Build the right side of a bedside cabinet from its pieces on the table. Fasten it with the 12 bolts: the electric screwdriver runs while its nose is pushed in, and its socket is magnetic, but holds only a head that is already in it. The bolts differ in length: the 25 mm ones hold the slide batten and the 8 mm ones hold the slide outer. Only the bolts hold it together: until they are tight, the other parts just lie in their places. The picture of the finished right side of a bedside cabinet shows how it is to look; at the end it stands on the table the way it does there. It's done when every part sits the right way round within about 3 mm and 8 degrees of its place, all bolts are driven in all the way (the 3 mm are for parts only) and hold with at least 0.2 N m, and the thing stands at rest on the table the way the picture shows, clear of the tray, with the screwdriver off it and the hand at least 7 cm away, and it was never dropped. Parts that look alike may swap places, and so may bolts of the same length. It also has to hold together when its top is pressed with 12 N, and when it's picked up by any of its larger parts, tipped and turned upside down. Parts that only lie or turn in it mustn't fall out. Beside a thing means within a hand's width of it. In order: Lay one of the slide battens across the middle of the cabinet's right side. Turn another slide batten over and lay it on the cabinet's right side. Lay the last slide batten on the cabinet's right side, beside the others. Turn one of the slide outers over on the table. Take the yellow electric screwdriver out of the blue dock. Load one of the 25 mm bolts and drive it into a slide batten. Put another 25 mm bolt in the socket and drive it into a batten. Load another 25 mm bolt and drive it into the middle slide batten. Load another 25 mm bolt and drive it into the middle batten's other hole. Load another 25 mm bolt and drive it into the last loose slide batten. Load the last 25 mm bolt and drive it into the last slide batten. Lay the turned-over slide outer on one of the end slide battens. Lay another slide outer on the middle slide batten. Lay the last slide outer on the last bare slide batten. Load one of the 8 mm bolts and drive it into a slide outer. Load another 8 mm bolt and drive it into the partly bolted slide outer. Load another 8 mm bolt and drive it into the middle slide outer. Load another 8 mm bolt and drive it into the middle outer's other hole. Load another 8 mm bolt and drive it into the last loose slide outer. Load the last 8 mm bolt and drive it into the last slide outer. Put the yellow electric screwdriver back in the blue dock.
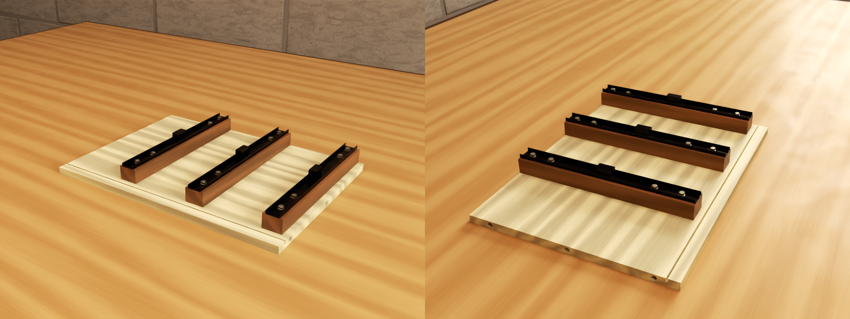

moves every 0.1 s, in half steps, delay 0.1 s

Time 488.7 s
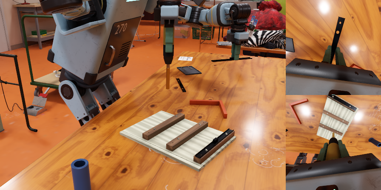C522 R515548457500600500490500401032e447503424 L604586570500600500525500403014e569544639

L479506466500484500500
L476510462500482500500
L470516449500476500500
L463524433500470500500
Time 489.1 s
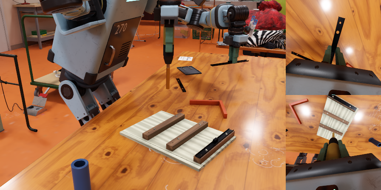C522 R515548457500600500490500401032e447503424 L598588559500600500542500409014e569547630

L459532421500464500500
L459540421500464500500
L462542428500466500500
L466538440498470499500
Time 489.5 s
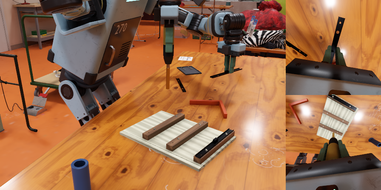C522 R515548457500600500490500401032e447503424 L591595545500600500562500422014e568551619

L472530453498478499500
L482520468500486500500
L490512482500492500500
L495504492
